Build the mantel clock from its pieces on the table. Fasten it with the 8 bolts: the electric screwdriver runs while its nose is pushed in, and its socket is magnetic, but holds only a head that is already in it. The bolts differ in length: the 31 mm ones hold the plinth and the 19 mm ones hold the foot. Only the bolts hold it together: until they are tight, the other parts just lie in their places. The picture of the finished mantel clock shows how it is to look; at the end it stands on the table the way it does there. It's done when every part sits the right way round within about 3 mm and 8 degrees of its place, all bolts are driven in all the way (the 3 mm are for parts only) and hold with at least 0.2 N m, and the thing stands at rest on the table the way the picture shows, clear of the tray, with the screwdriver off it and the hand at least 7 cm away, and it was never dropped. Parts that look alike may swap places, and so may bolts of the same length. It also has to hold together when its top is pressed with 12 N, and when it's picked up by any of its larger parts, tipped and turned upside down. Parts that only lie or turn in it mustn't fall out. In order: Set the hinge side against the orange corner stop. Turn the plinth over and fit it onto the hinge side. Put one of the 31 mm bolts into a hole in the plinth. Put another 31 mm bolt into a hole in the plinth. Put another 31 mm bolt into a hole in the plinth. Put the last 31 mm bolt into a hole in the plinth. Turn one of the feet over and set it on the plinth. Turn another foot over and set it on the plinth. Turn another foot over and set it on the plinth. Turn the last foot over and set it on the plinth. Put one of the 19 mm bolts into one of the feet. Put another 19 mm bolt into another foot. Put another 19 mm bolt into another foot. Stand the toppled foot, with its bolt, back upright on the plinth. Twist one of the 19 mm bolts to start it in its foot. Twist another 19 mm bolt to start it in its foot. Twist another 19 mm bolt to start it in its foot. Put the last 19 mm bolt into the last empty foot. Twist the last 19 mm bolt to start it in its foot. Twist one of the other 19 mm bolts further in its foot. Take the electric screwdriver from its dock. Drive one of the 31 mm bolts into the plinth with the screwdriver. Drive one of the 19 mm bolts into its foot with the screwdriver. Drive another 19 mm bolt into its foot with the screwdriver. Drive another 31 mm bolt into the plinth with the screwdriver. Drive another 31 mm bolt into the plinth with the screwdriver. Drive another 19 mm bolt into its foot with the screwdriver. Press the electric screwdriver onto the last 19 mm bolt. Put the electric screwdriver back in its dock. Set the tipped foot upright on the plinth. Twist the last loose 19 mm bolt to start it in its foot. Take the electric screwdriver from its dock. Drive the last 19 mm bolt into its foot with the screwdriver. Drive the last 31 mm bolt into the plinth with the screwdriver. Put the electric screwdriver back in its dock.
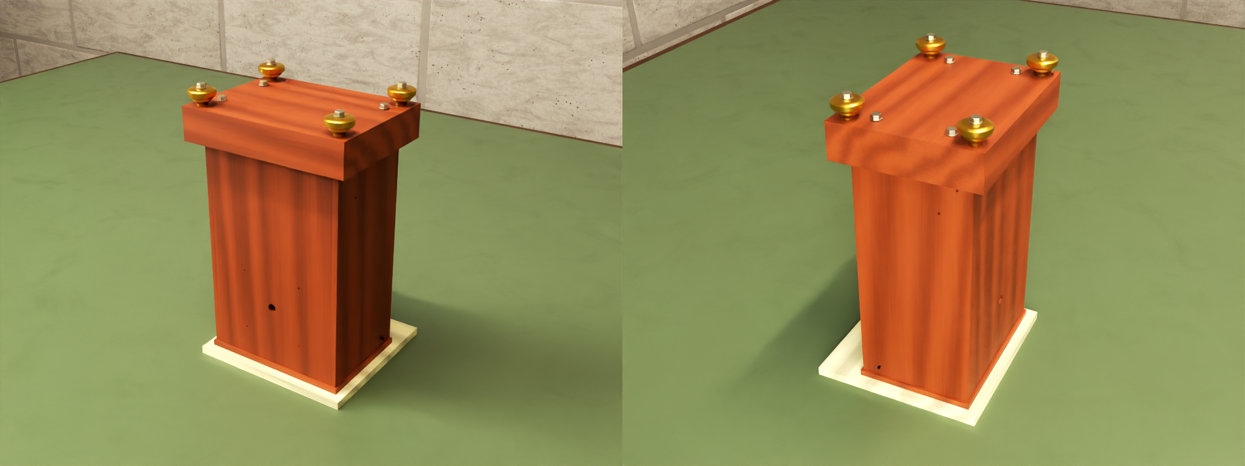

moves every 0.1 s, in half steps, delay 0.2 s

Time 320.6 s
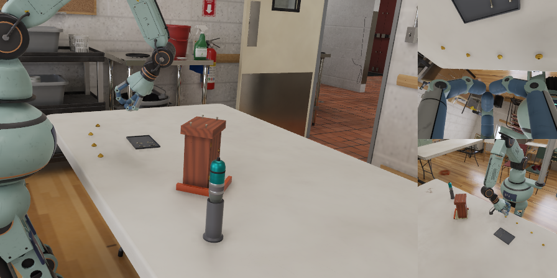C516 R429581612442579520471503404007t500489633i510506632m490506632e425459572

R472514540503466486500
R470514541503466486500
R471514543503468488500
R471516545503468488500
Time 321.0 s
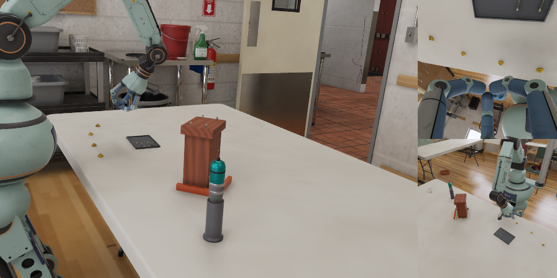C516 R423585621448585506498506400007t500489633i510506632m490506632e419460582

R471516543505466487500
R469516544505466487500
R468516542505468487500
R468516542507466486500
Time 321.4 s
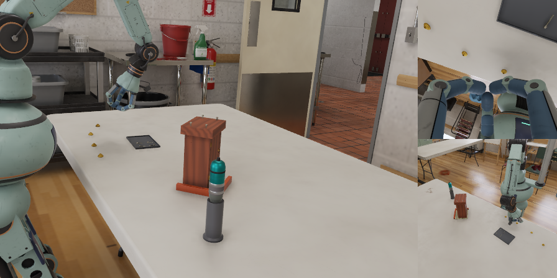C516 R416588630456590497524508403007t500489633i510506632m490506632e412463590

R467516545507466486500
R468518547507466486500
R468518547508468488500
R468518547508468488500
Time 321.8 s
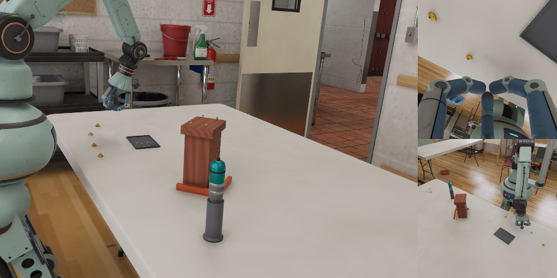C516 R410592640467594491549509413007t500489633i510506632m490506632e405465598

R466520547508466488500
R461520547508466488500
R463520546508468488500
R465520550510466487500
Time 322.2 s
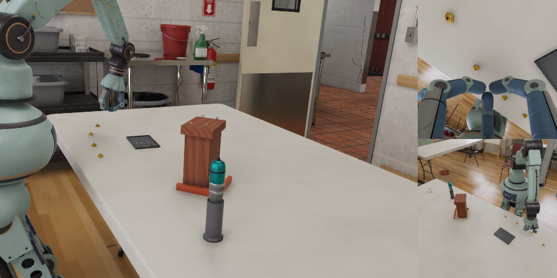C516 R402597650479597489570507429007t500489633i510506632m490506632e397469605

R466520547510468489500
R466518547510468489500
R464518548510468489500
R464518548512468488500
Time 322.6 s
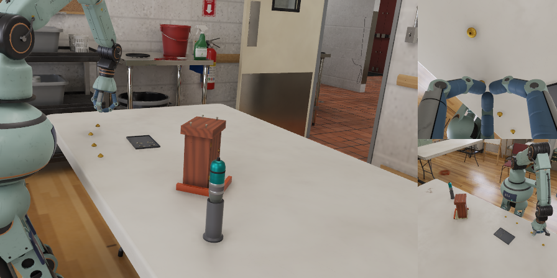C516 R395601661490599492586505450007t500489633i510506632m490506632e389473611

R468518542511470491500
R472520536509474492500
R481526528506484493500
R489532516503492497500
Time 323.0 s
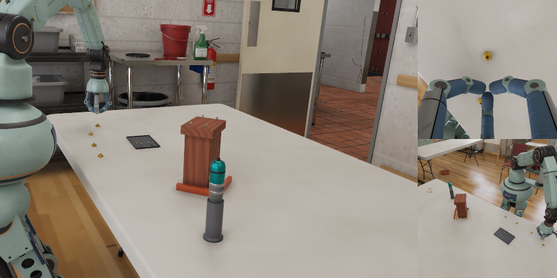C516 R388605671499600498596501471007t500489633i510506632m490506632e382478615

R496524506
hold
hold
hold
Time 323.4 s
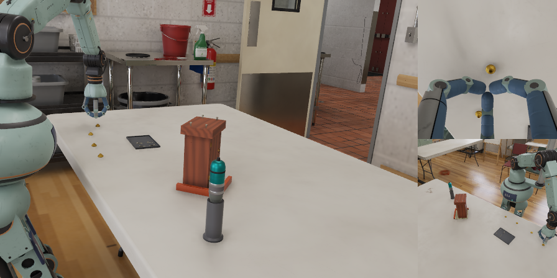C516 R387610673500600499597500474007t500489633i510506632m490506632e381482617

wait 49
R500502500
R502514506
R503528512
R504536514503500501500
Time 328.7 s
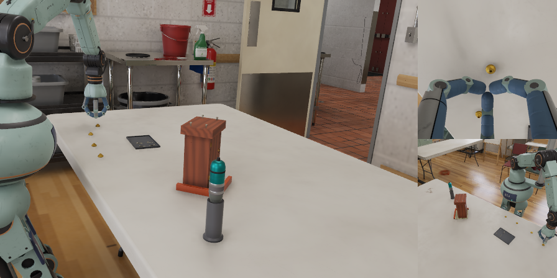C516 R387610673500600499597500474007t500489633i510506632m490506632e381483618

R504534514503500501500
R503528507
R501522502
R501512502
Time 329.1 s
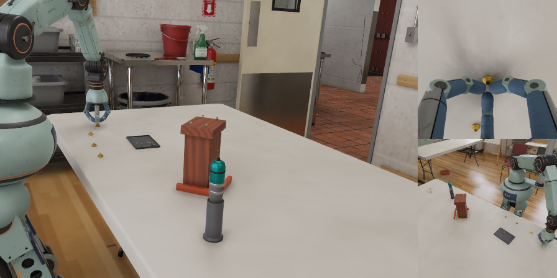C516 R388618676500600500597500474007t500489633i510506632m490506632e381490620

hold
R499504498
hold
Rt500499501i500500501
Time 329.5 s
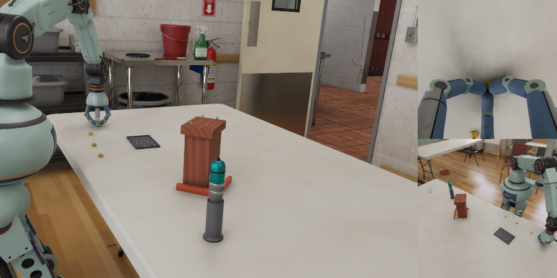C516 R388620676500600500597500474007t500489632i510506632m490506632e381491621

hold
hold
hold
hold
Rt500499501
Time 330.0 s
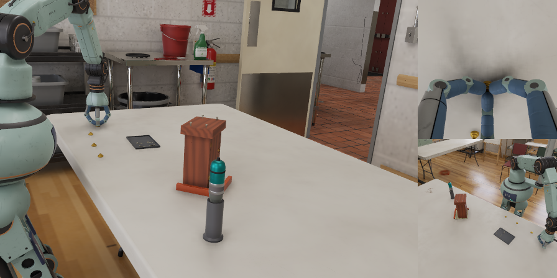C516 R388620676500600500597500474007t500489632i510506632m490506632e381490621

R504506498i500500501
R506506498499500503500
R509506496501500513500
R511506495506500524500
R513506494509500531500t500500501
R515506494508500534500t500501501
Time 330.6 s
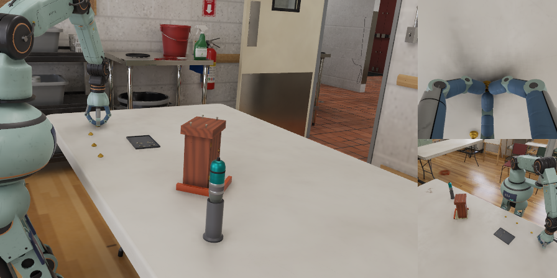C516 R388620676493600502596507474008t500487633i510505633m490506632e386491620

R513506494508500534500t500502500
R512506497508500534500t500503500
R512506497508500534500t500504499
R514506496509500535500
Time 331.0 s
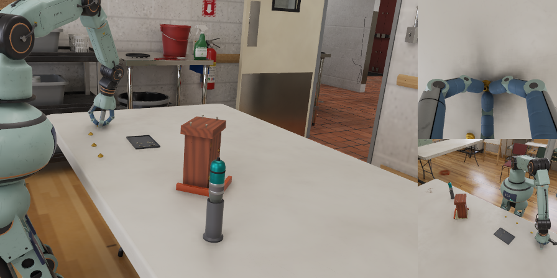C516 R390620676470595508592531475009t500486634i510506633m490506632e396494618

R514506496510500533500t500505498
R512504497510500533500
R512504497508500534500t500505497
R511504495507500532500t500505497
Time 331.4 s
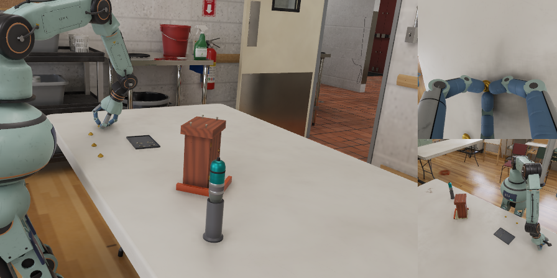C516 R392620675447584514581555478009t500487635i510506633m490506632e405501615

R509502496504500515500t500505497i500501500
R507502497500500496500t500504497i500502500m500501501
R507502497496500486500m500501501
R507502497496500486500t500505496
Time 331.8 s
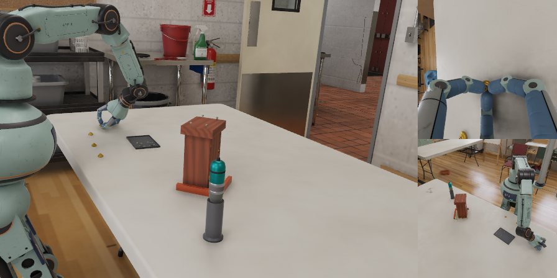C516 R393619675435574517572567481007t500488634i510505633m490505632e409505614

R510504498
R509504496498500496500
R509506496498500501500
R510504498t500501501
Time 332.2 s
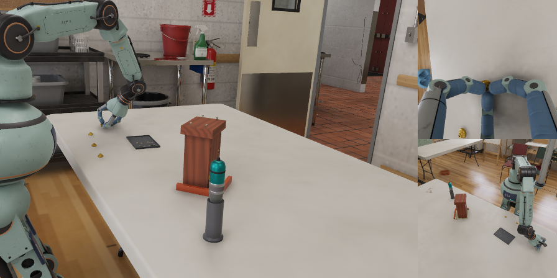C516 R395619674441579516576561480006t500491630i510506633m490506633e408503614

R512502497501500502500t500499502
R512502497t500497502
R514502496t500497502
R514502496t500497502
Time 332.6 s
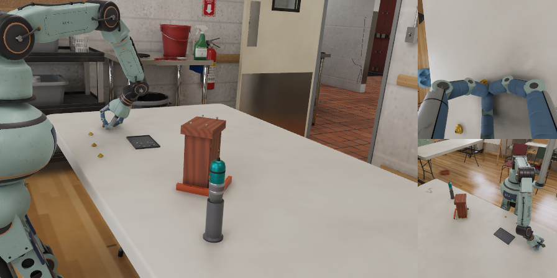C516 R398619674440578516576562480004t500492631i510506633m490506633e410504613

Rt500498501
R502502499m500501500
hold
hold
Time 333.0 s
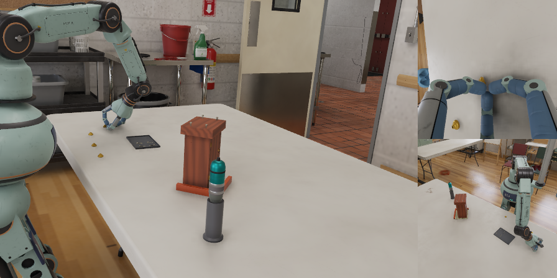C516 R400619673440578516576562480006t500489633i510505633m490505633e411504613

hold
hold
R500500500m499502500
R500490500496500495500
R499480498493500490500
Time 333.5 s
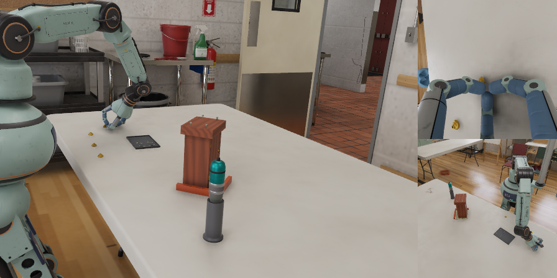C516 R400619673440579516576562480007t500489632i510505633m490505632e411504613

R496482500488498483500
R494488501484496474500m500499500
R494494501485498470500
R491494499486498467500
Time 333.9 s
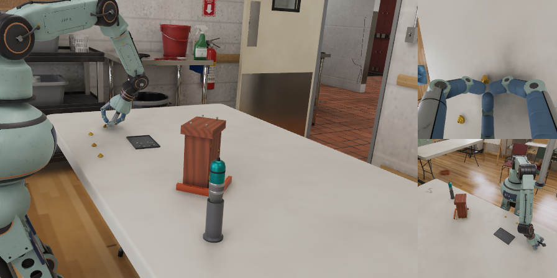C516 R400616673451587508583550476008t500489633i510506633m489507632e406498614

R493492499489498465500
R493492499491498465500
R493492499494500466500
R493494499497500468500
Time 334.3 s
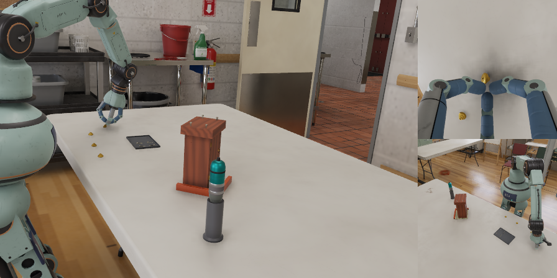C516 R399615672474597500593525474007t500489632i510506633m490506632e397491616

R495494498500498474500
R495496498502498480500
R497496499502500484500
R497498497501500487500
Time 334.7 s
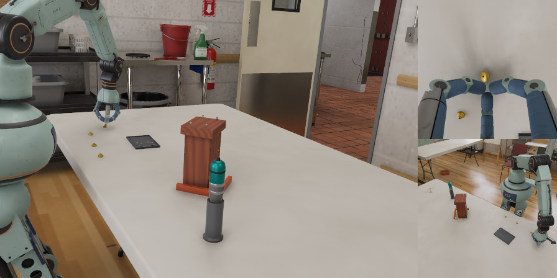C516 R398614672494600500596506474007t500489632i510506633m490506632e390486617

hold
hold
hold
hold
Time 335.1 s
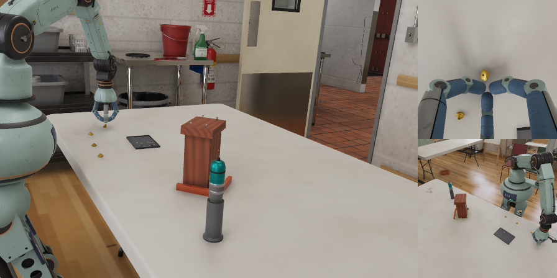C516 R398614671500600500597500474007t500489632i510506633m490506632e387484617

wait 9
R496506506
R493514514
R494518511
R497518503
R502510499
